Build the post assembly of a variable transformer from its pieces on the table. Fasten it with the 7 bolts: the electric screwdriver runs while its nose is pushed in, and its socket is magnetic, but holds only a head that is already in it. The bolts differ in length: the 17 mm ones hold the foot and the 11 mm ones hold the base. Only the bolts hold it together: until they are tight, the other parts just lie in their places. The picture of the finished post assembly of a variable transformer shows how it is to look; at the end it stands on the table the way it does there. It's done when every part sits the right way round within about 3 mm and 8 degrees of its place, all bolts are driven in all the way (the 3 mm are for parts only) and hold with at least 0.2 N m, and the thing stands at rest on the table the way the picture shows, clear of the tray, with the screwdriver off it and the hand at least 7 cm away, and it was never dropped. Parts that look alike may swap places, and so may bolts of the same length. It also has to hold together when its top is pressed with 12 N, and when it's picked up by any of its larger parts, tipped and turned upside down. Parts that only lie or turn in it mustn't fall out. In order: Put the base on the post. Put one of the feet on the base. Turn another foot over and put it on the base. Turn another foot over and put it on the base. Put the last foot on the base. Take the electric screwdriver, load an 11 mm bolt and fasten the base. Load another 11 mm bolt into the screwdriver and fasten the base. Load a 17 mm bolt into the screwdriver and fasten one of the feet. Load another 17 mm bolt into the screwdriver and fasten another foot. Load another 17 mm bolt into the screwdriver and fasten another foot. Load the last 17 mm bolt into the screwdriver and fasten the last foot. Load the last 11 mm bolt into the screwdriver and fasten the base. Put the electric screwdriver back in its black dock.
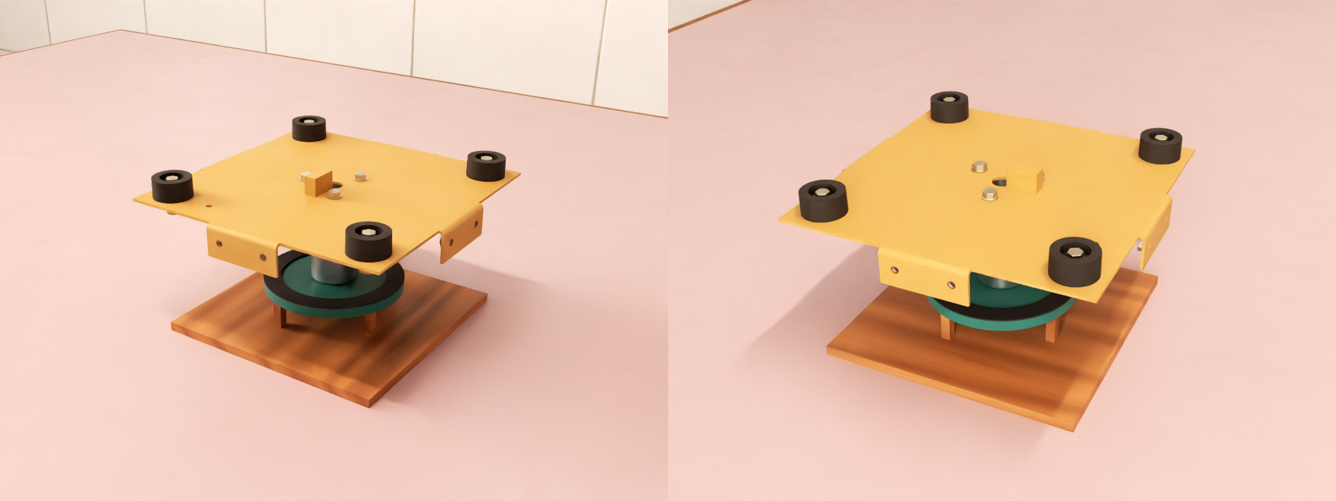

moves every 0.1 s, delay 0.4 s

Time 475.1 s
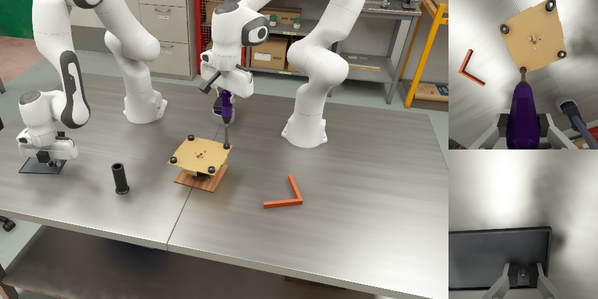C538 R342724515500600500599500489013e378579563 L502652514500600500429500570035e599562573

R499477492500500500497 L500503500
R498486487500500500507 L500503500
R498498487 L500504500
R499506492
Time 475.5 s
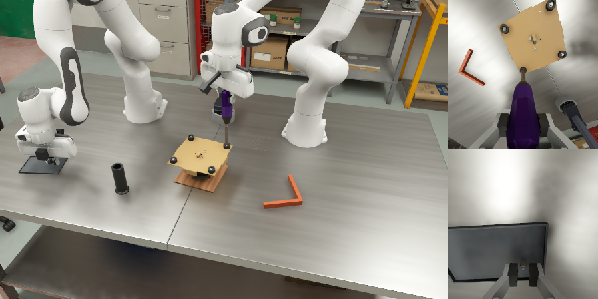C538 R342718514500600500599500489013e381575566 L502653514501600500429500570035e599562572

R499507498 L501503500
R500505500
hold
L500503500
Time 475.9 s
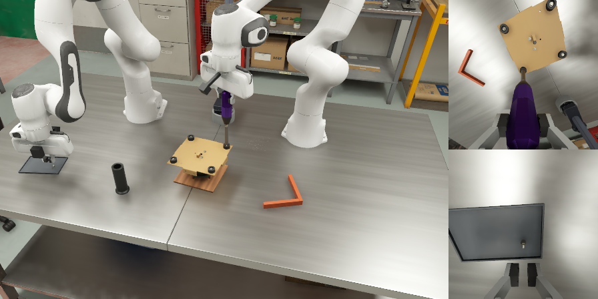C538 R341715510500600500599500489010e382574567 L502653514501600500429501570035e598562572

hold
L500503500
hold
L501504501
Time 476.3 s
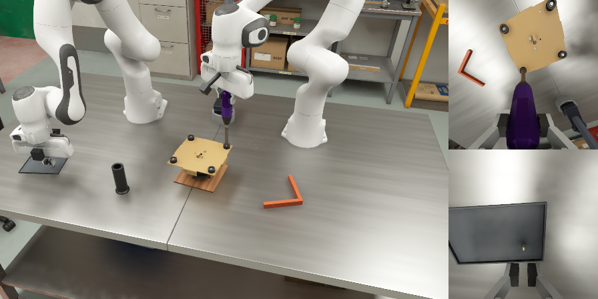C538 R341717510500600500599500489010e381576565 L502653514500600500429500570035e598562572

hold
L500503500
L500503500
L500504500
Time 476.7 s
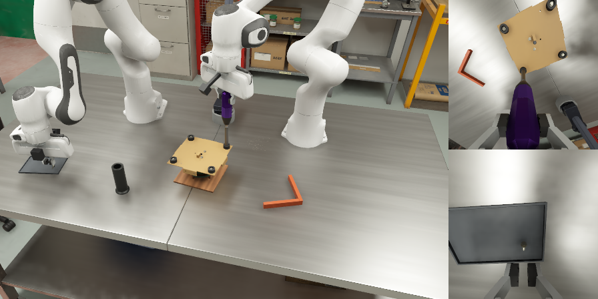C538 R341717510500600500599500489010e381576565 L502654514500600500429500570035e598562572

hold
hold
hold
L500504500
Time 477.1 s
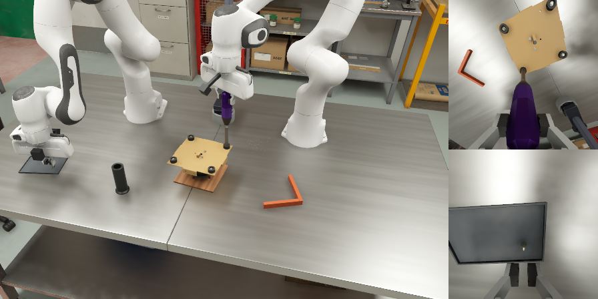C538 R341717510500600500599500489010e381576565 L502654514500600500429500570035e598562572

hold
L501504500
hold
hold
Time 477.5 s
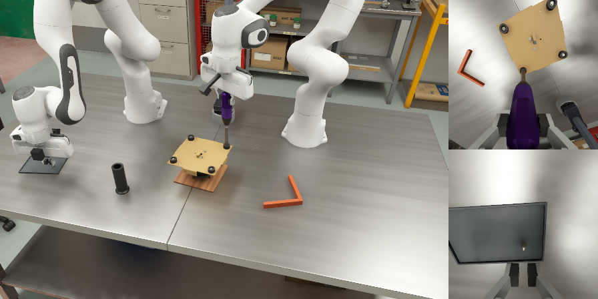C538 R341717510500600500599500489010e381576565 L502654514501600500429500570035e598562572

L500504500
hold
hold
hold
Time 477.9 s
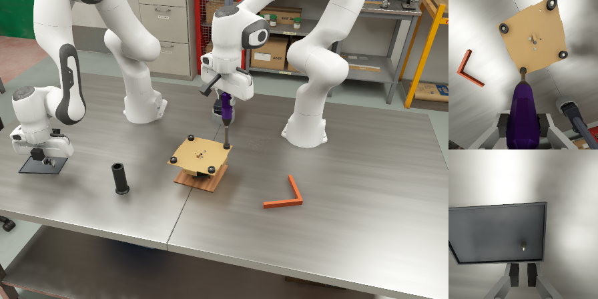C538 R341717510500600500599500489010e381576565 L502655514500600500429500570035e598562572

hold
hold
hold
hold
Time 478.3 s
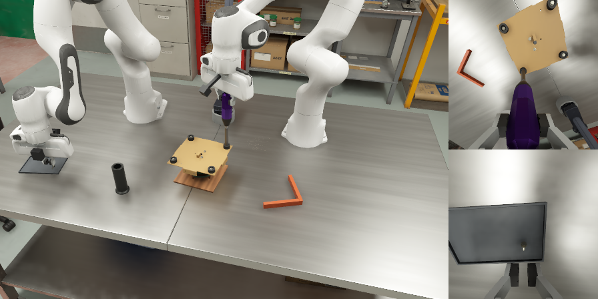C538 R341717510500600500599500489010e381576565 L502655514500600500429500570035e598562572

hold
hold
L500501500
L500499500500498500500
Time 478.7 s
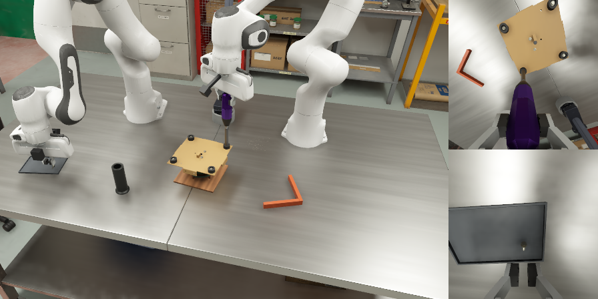C538 R341717510500600500599500489010e381576565 L502655514500600500428500570035e598562572

L500497500500497500500
L500496500500497500500
L500495500500498500500
L500492500500498500500
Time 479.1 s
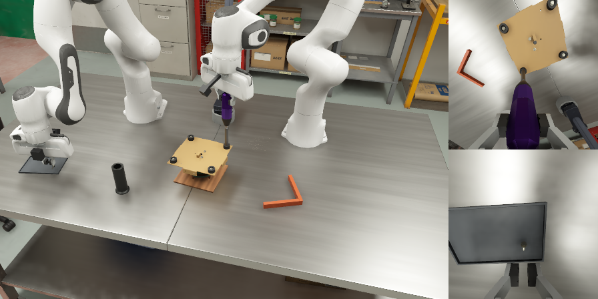C538 R341717510500600500599500489010e381576565 L502654514500600500429500570035e598562572

L501490500500498500500
L501488500
L500485500
L499483500
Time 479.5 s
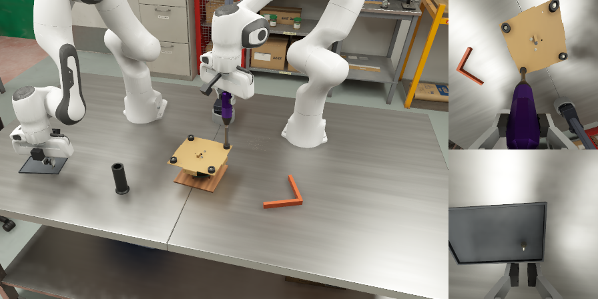C538 R341717510500600500599500489010e381576565 L502653514500600500426500567035e598562573

L499485500
L500489500
L500493500
L500496500
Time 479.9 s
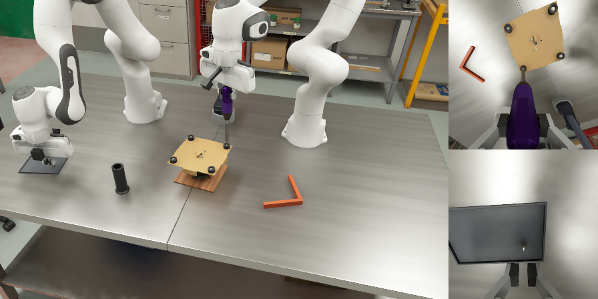C538 R341717510500600500599500489010e381576565 L502648514500600500425500566035e600562574

hold
hold
hold
hold
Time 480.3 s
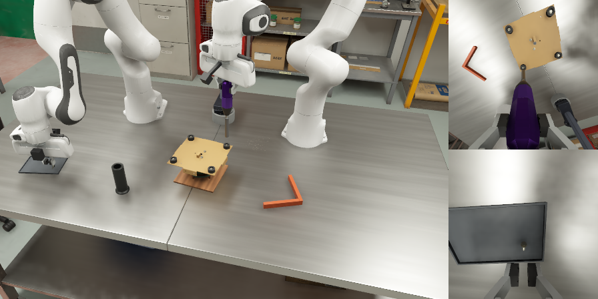C538 R341717510500600500599500489010e381576565 L502644514500600500425500566035e601563575

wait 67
R500502500
R501505500
R501509501
R500511501
R499511500
R499508499
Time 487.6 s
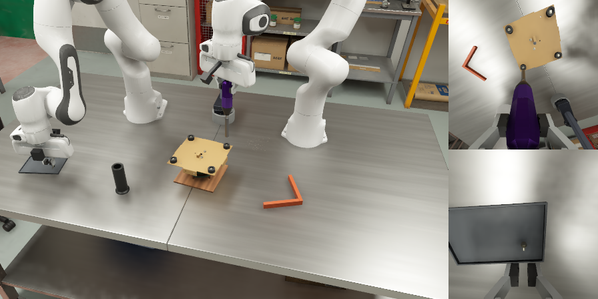C538 R341717510500600500599500489010e381576565 L502644514500600500425500566035e601563575

R500506500
R500503500
R501502500
R500502500
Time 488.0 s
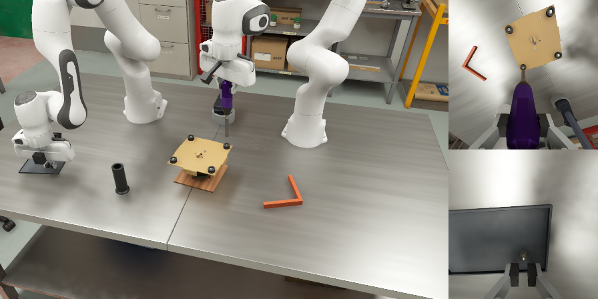C538 R341722510500600500599500489010e379578562 L502644514500600500425500566035e601563575

hold
R500501500500501500500
R500500500500501500490
hold
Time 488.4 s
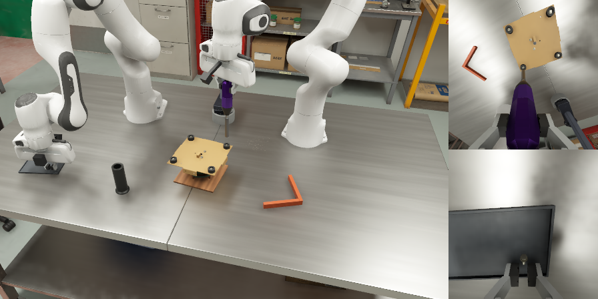C538 R341723510500600500599500489010e379580561 L502644514500600500425500566035e601563575

hold
hold
hold
hold
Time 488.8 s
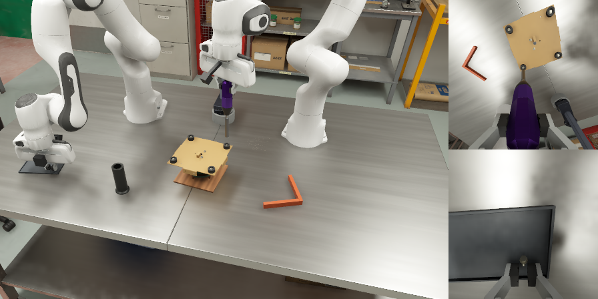C538 R341724510500600500599500488009e378580561 L502644514500600500425500566035e601563575

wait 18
R500497500 L497499500
R500492500 L492498499
R502484500500501500500 L484496499500502500500
R505476501500504500500 L473494499500503500500
R514473501500510500500 L463493499500504500500
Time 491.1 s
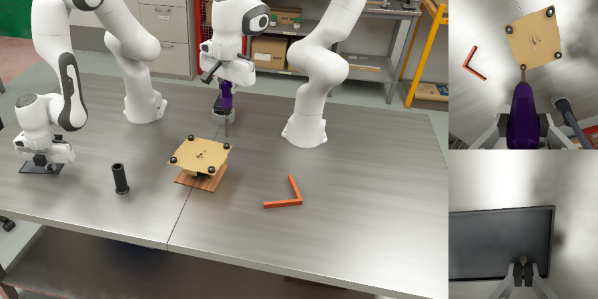C538 R341724510500600500599500488003e379580561 L502644514500600500425500566035e601563575

R528478501500519499500 L456492498500505500500
R539483501501526500500 L452491497500506501500
R543487502501529500500 L451491497500506501500
R543489502499528496500 L452491498500505501500
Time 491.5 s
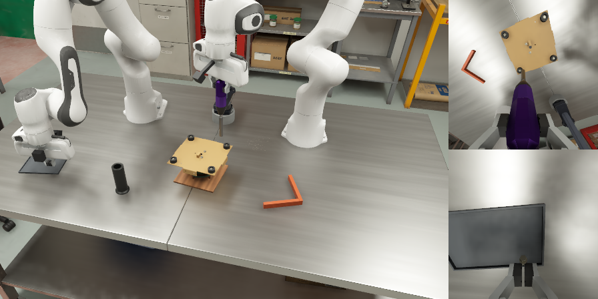C538 R342717510500600500599500486003e382576565 L495643513500600500426500568035e596561571

R540492502496525489500 L452491497499505500500
R537493501494522483500 L451491496499505501500
R535493501494521480500 L450491496500506501500
R534492500496521479500 L450491496500505501500
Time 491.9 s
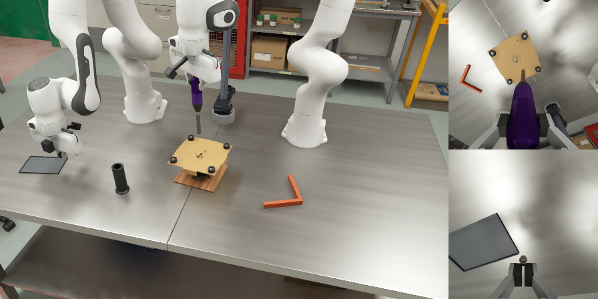C538 R357709511500600500587500451003e393569571 L475639512501600500432500574035e580560563

R534492500497521478500 L450493496500505500500
R534492499498521477500 L454497496500505501500
R534491499499520476500 L461503497500505501500
R535490500500518476500 L471508499500504501500
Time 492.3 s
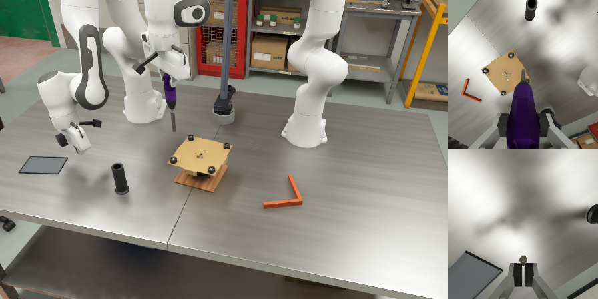C538 R373705511519598489562479425003e397565577 L454636511501600500438501579035e564562554

R535489501501517475500 L485511500
R534489500503517474500 L496508499
R533489500504516473500 L500503499
R533489500504514473500
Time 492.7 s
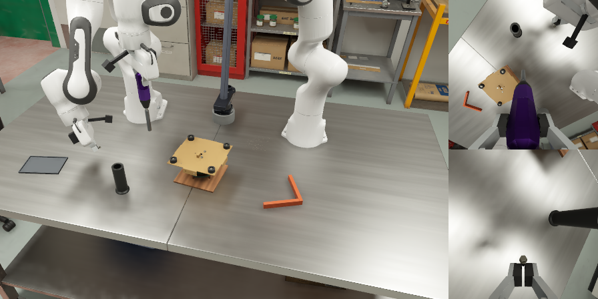C538 R388702511544586475525462411003e400564581 L434635509501600500444500583035e548570546

R535488501505513473500
R537489501506512472500
R538490500506510472500
R535492499506508474500
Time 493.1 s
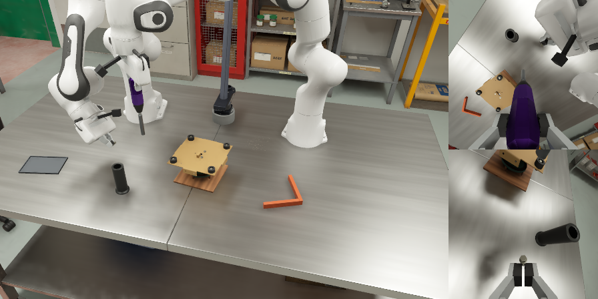C538 R403697512565567464487464408003e401563583 L430639509500600500446500584035e544572545

R529495497506506478500
R522498495504503484500
R516500494501501492500
R511501496
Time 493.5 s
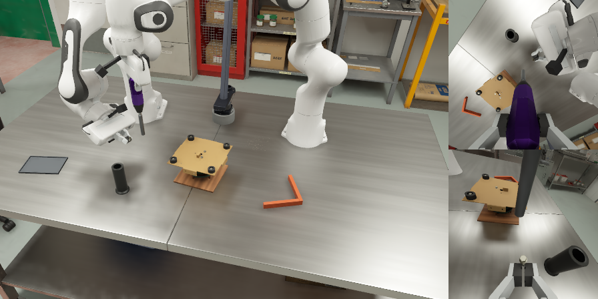C538 R419693512579542456459484410003e400564581 L430639509500600500446500584035e544572545

R505501498
hold
hold
hold
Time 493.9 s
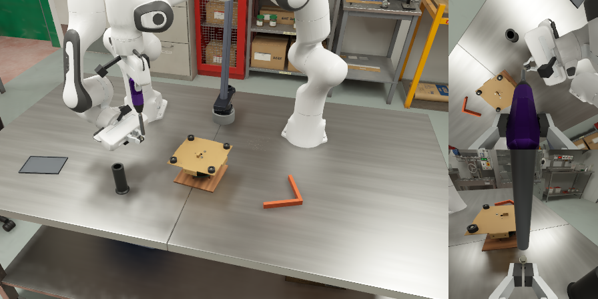C538 R430692510585526453452500412003e398566574 L430639509500600500446500584035e544572545

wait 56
L499500500
L499501500
L499502500
L500502501
hold
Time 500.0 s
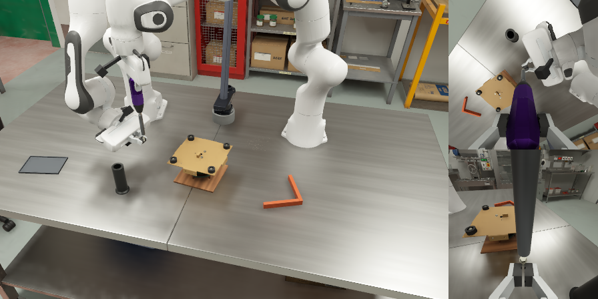C538 R430692510585526453452500412003e398567574 L430639509500600500446500584035e544572545

L500501500
hold
L501501499
L501501500
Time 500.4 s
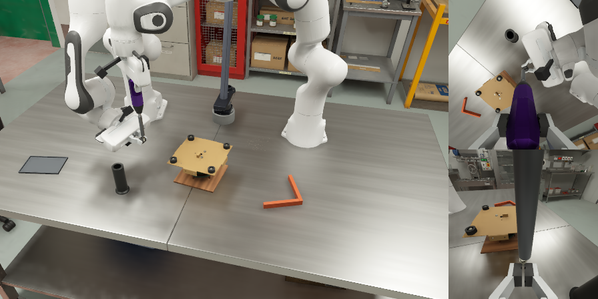C538 R430692510585526453452500412003e398567574 L430640509500600500446500584035e544572544

hold
L500500501
L500501500
L500501500
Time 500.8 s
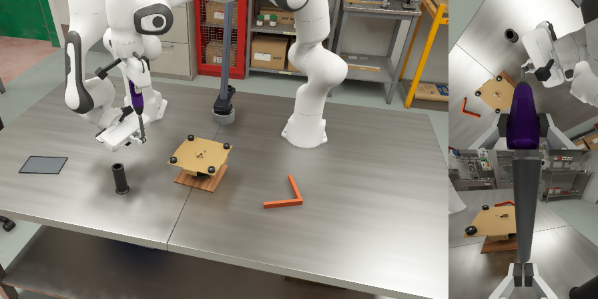C538 R430692510585526453452500412003e398567574 L430641509500600500446500584035e544572544

L500501500
L500500499
L499500499
L500499499
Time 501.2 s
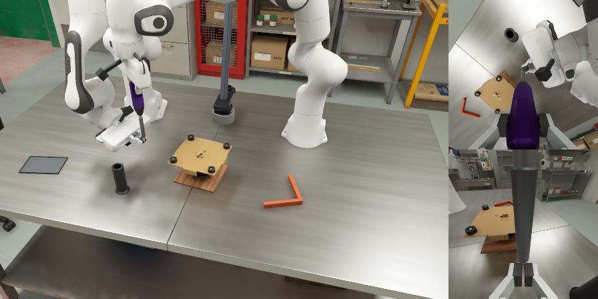C538 R430692510585526453452500412003e398567574 L430641509500600500446500584035e544572544

L501499500
hold
L500498501
L500498502
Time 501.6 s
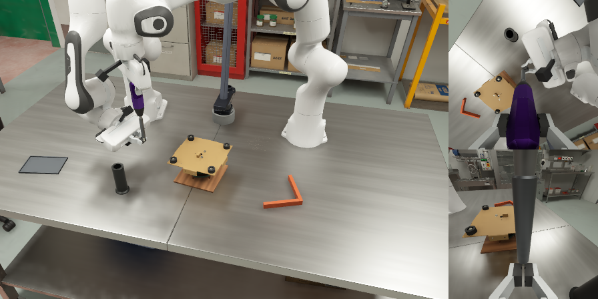C538 R430692510584526453452500413003e398567574 L430642509500600500446500584035e544572544

hold
L499498501
hold
L499499499
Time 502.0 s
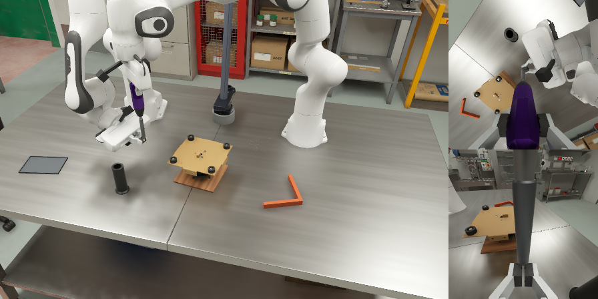C538 R430692510585526453452500412003e398567574 L430642509500600500446500584035e544572544

L499499499
hold
L500499500
L501500500
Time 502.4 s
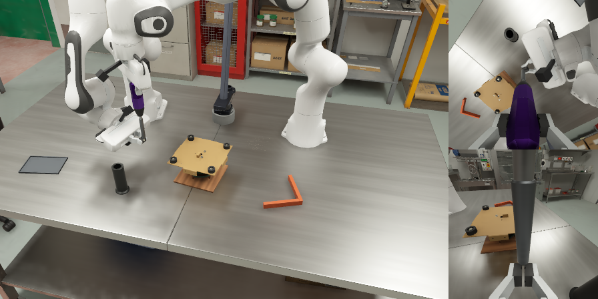C538 R430692510585526453452500412003e398567574 L430642509500600500446501584035e544572544

hold
L500500500
hold
hold
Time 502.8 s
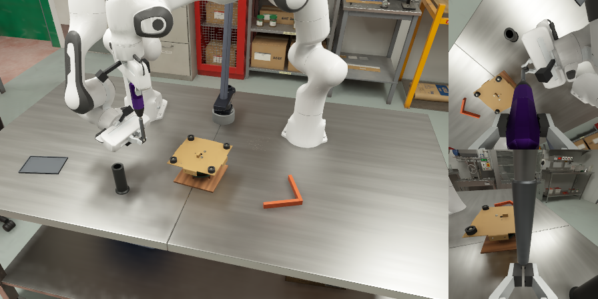C538 R430692510585526453452500413003e398567574 L430643509501600500446500584035e544572544

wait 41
R500500500500500500514
R500500500500500500506
hold
hold
hold
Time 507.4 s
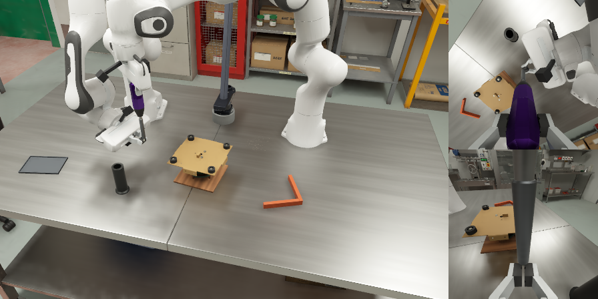C538 R430692510585526453452500412003e398567574 L430643509500600500446500584035e544572544

R496499502 L500495500
R491497505 L501490500
R481495508501500502500 L509489499
R472493510501500506500 L521491497
